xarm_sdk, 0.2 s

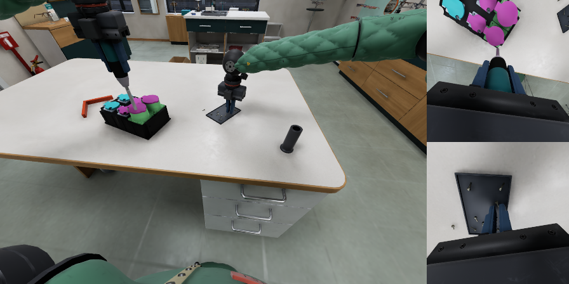R 760 7 25, 0 0 -100, -37 -93 0, 8. L 568 334 274, 0 -1 -100, 1 -100 1, 36. Base. Camera 142 13 444, 69 8 -72, 12 -99 0
right.set_servo_cartesian([760.1, 6.6, 24.9, 179.9, -0.1, -21.6])
right.set_gripper_position(59)
left.set_servo_cartesian([568.2, 333.6, 273.6, 179.6, -0.2, 0.7])
left.set_gripper_position(276)
base.move(0.0, 0.0, 0.0)

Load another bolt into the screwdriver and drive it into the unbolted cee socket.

right.set_servo_cartesian([760.2, 6.4, 24.2, 180.0, -0.1, -21.5])
right.set_gripper_position(68)
left.set_servo_cartesian([568.0, 333.3, 274.7, 179.7, -0.2, 0.7])
left.set_gripper_position(232)
base.move(0.1, 0.0, 0.0)
